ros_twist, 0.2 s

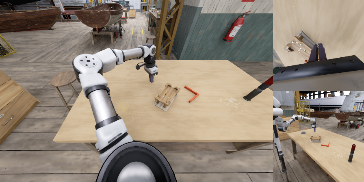R 784 -114 149, -6 -18 -98, 92 37 -12, 6. Base. Head 0 46. Camera 251 0 588, 69 0 -72, 0 -100 0

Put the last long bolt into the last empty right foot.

twist: {linear: {x: 0.032, y: -0.227, z: -0.011}, angular: {x: -0.54, y: -0.36, z: -0.14}}
gripper: {position: 0.000}
cmd_vel: {linear: {x: 0.000, y: 0.000}, angular: {z: 0.00}}
head: {pan: 0.00, tilt: 0.00}
